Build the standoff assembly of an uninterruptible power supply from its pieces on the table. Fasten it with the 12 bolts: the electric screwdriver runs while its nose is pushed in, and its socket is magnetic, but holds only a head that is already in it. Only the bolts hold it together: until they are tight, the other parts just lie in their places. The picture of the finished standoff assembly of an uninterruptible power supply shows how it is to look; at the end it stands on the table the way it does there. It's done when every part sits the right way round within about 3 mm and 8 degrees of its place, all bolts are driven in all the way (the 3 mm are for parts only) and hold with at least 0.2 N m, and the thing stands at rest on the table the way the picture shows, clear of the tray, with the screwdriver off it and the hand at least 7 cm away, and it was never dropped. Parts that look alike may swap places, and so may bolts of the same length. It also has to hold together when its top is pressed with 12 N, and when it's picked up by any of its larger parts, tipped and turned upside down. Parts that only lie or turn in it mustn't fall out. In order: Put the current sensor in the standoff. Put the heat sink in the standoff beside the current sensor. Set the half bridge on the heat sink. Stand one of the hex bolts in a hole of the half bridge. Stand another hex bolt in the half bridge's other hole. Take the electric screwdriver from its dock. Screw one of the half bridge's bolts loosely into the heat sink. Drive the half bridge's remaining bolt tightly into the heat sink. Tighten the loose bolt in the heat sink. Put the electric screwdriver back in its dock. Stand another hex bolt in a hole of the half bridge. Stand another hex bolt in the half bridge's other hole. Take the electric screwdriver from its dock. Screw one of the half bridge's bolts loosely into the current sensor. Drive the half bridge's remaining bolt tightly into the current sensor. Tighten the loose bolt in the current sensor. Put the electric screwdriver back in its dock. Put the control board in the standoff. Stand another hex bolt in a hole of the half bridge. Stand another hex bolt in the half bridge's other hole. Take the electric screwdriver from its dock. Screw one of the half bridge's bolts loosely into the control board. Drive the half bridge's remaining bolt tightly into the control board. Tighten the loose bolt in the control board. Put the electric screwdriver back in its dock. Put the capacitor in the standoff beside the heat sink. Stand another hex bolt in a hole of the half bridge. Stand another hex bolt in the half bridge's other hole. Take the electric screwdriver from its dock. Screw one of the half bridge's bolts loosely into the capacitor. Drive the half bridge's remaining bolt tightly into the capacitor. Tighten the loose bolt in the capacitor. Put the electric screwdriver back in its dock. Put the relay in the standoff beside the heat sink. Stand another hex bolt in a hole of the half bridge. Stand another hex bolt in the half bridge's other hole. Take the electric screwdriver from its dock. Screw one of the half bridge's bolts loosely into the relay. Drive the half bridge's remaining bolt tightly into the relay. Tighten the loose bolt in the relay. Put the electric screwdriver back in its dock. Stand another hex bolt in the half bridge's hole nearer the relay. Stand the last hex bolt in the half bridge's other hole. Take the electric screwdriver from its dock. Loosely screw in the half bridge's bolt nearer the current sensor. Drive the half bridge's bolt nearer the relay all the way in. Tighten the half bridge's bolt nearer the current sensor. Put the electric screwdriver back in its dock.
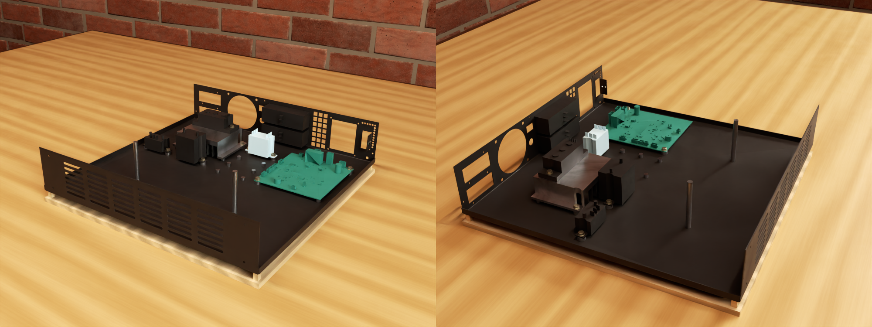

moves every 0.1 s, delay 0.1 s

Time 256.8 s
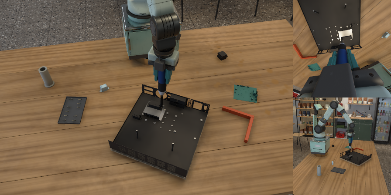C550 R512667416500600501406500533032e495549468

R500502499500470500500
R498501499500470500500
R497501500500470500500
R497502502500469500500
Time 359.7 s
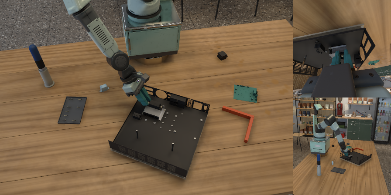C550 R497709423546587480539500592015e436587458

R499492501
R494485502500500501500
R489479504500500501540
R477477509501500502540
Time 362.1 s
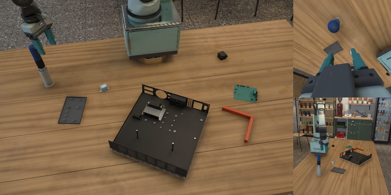C550 R395661458507600497542499591058e448552491

R461487514502500505500e488506506
R471495510502500504500
R482504506
R493506502500500501500
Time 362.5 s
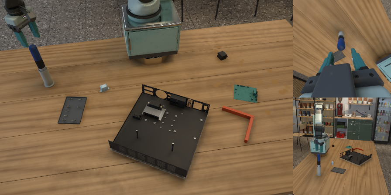C550 R380657464501600500543499590058e443555492

R498503501
hold
hold
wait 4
R500501500
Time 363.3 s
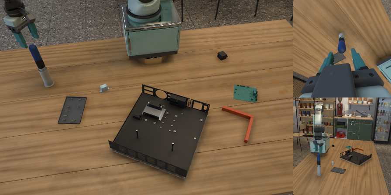C550 R379659464501600500543500590058e441556492

R500508500
R500518500
R500529500
R500536500
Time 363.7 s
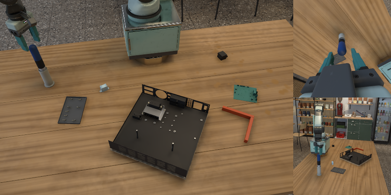C550 R379664464500600500543500590058e440557491

R500535500
R500528500
R500519500
R500511500500500500460
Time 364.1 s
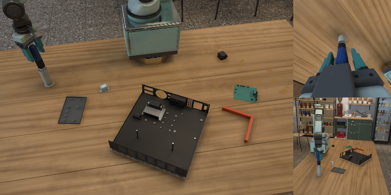C550 R379678464501600500543500590058e434564488

R500505500500500500460
R500502500500500500460
R500500500500500500460
R500500500500500500490
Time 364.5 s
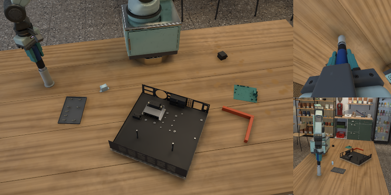C550 R379680464501600500543500590032e433565488

R500500500500500500490
R500500500500500500490
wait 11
R500499500
R500496500
R500489500
R500478500
R500466499
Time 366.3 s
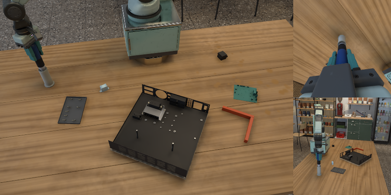C550 R379677464501600500543500590032e433564488

R499457499
R499454499
R500456499
R500461499
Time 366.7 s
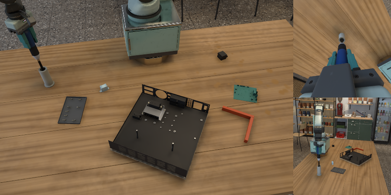C550 R379659464501600500543500590032e440557491

R500473500
R500482501
R500490501
hold
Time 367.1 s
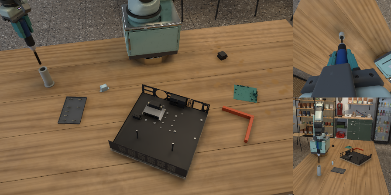C550 R379648464501600500543500590032e445553493

hold
hold
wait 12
R502499499
R510500497500497500500e504496504
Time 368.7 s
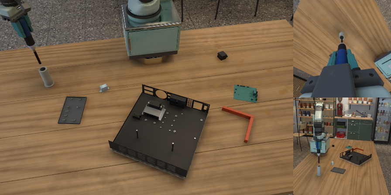C550 R379648464501600500543500590032e445553493

R520501493500493500500
R533501488500488500500
R544502484500485500500
R549502482500484500500
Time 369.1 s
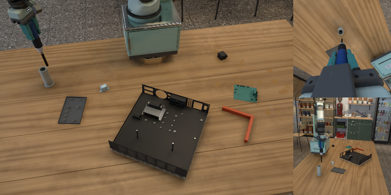C550 R390649460500600500530500595032e450550494

R549503482500484500500
R550503482500483500500
R548503483500483499500
R550503482500482499500
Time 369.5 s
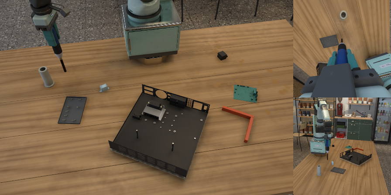C550 R412651452500600500505500600032e461544494

R549503482500483500500
R551503481500483500500
R550504482500484499500
R550504482500483499500
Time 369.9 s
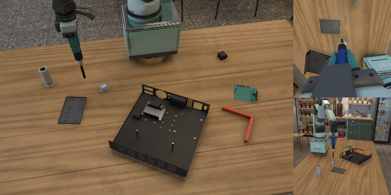C550 R434653444500600500479500598032e470541494

R550504482500483500500
R549503482500484500500
R549503483500483500500e508500494
R548503483500483500500
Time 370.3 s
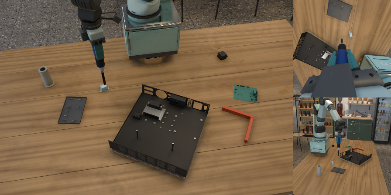C550 R455655436500600501455499589032e476540492

R550503482500483499500
R550503482500483499500
R548503483500484500500
R548504482500484500500
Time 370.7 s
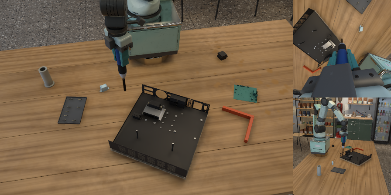C550 R477657429500600501433499574032e480541488

R550504481500483500500
R550503481500483499500
R549503481500483499500
R544504484500485500500
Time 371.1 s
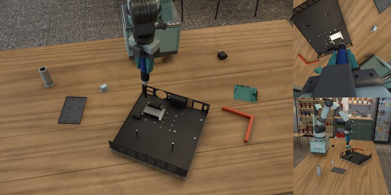C550 R496658422500600501418499557032e484543479

R539506487500487500500
R526509491500492499500e503510483
R513511495500496499500
R504506498499498500500
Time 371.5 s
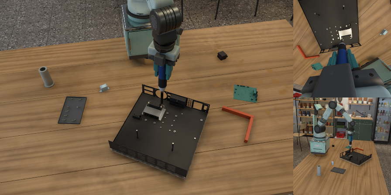C550 R513662416500600501409499541032e488548470

R501501499
R500499500500500500500
hold
hold
hold
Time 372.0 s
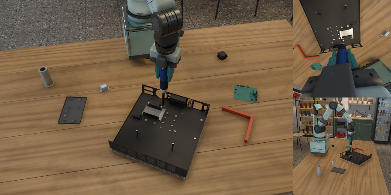C550 R514663415500600501408500540032e488549469

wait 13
R499500500
R499501501
R499502501
R499502501
R499502502
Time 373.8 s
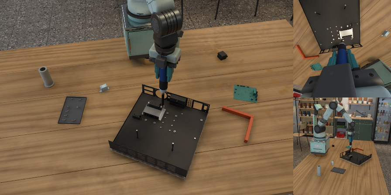C550 R513664416500600501408500540032e488549468

R499503502
R499502501
R499502501
R499502501
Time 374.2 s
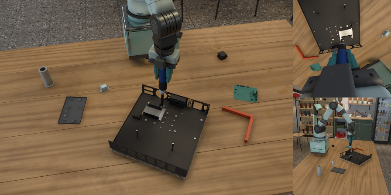C550 R513666416500600501408500540032e488549468

R499501500
R499501500
hold
hold
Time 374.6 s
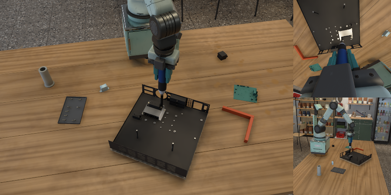C550 R512667416500600501408500540032e488549468

R500500500
hold
R500501500
hold
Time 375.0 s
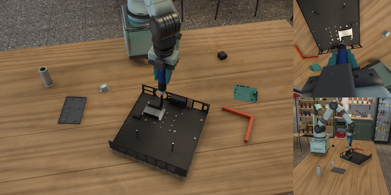C550 R512667416500600501408500540032e488550467

R500499500
hold
hold
hold
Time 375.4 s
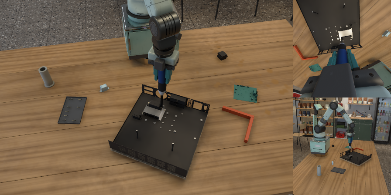C550 R512667416500600501408500540032e488550467

hold
hold
hold
hold
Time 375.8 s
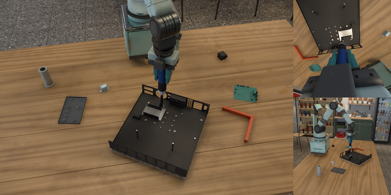C550 R512667416500600501408500540032e488550467

hold
R500501500
R500501500500494500500
R501501499500482500500
R501502499500473500500
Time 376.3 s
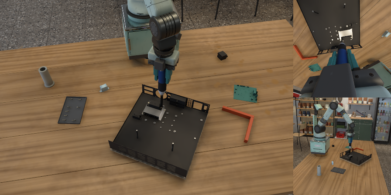C550 R512667416500600501407499536032e488550467

R500502498499471500500
R498501498499470500500
R497501500500470500500
R497501502500470500500
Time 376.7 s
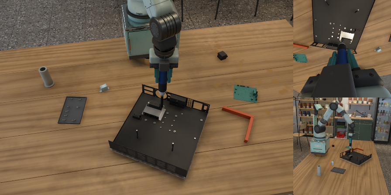C550 R512667416500600501400500495032e485551466

R498501503500469500500
R499501503500469501500e488504497
R500502503501469501500
R502502502501469500500
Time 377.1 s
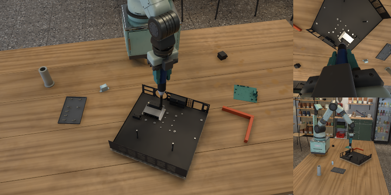C550 R512667416500600500413500451032e480552466

R503501501501471500500
R503501500500470500500
R501501498500470500500
R500501498500470500500
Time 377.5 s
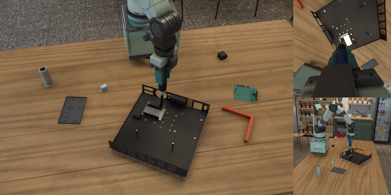C550 R512667417499600501439500421032e476554464

R499499499500470499500
R499499500499476499500
R499499500499488500500
hold
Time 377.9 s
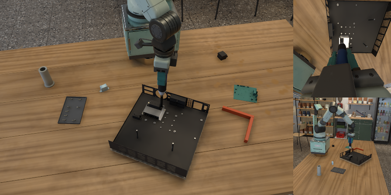C550 R512668416499600501483501401032e471556463

hold
hold
hold
hold
hold
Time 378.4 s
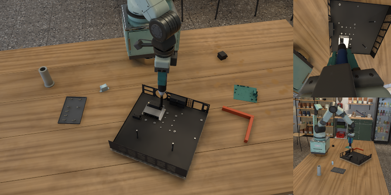C550 R512668416499600501485500401032e471556463

hold
R500498500
R500496500
R500494500
R500493500
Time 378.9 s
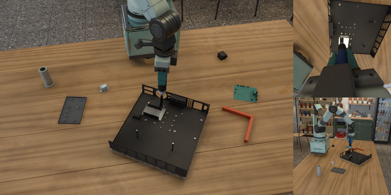C550 R512667416499600500485500401032e471556463

R501493500
R502493499
R503493498
R503492498
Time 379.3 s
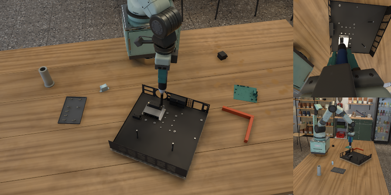C550 R513665416499600500485500401032e472555465

R502490499500501500500e497499503
R500486499500504500500
R496485498500510500500
R492491496500520500500
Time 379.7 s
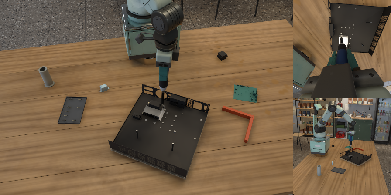C550 R513660416499600500483500402032e471554466

R489498495500528500500
R488502494500532500500
R487504493500533500500
R487505494500534500500
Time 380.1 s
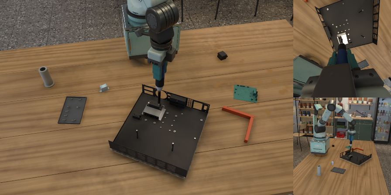C550 R509659414499600501447500415032e473552468

R487505494500534500500
R486504493500534500500
R486504493500533500500
R487505494499534500500e501501498
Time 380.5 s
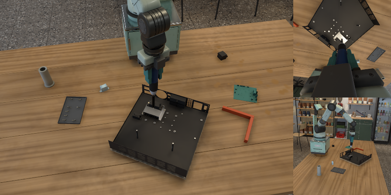C550 R503661411500600501412500453032e475552468

R487505494500533500500
R486504494500533500500
R487504494500532500500
R489505494500529500500
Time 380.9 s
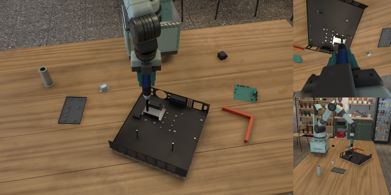C550 R497664408500600501400500502032e476552466

R491507496500524500500
R494510498500515500500
R497511499500508500500
R499505499
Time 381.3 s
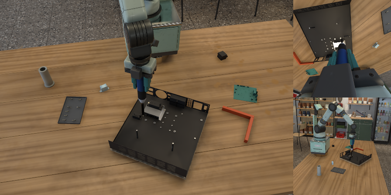C550 R493668406500600501407500537032e478554464

hold
R500499500500500500500
hold
hold
hold
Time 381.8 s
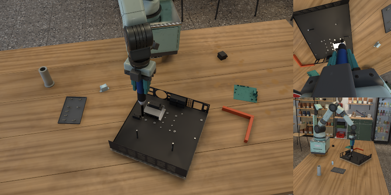C550 R493669406500600501408500539032e478554463

hold
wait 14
R499500500
R498502501
R498503502
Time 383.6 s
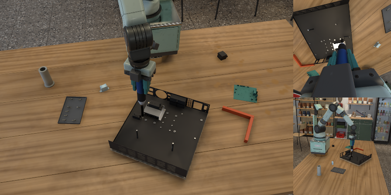C550 R493669406500600501408500539032e478554463

R498503502
R498503503
R498503503
R498502502
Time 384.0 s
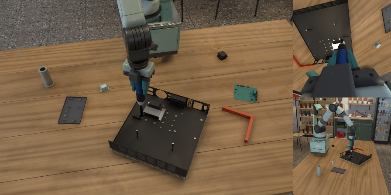C550 R492671407500600501408500539032e477555463

R498501501
hold
R499500500
R499501500
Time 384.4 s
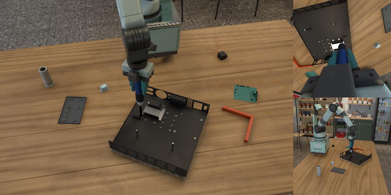C550 R491672408500600501408500539032e477555462

R500501500
R500501500
R500501500
R500501500
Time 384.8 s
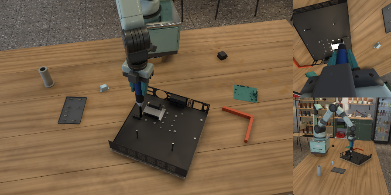C550 R491673408500600501408500539032e477555462

R500501500
R500501500
hold
hold
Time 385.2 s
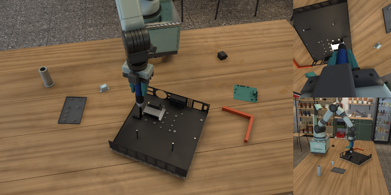C550 R491674408500600501408500539032e477556461

hold
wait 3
R500499501
R501499501
hold
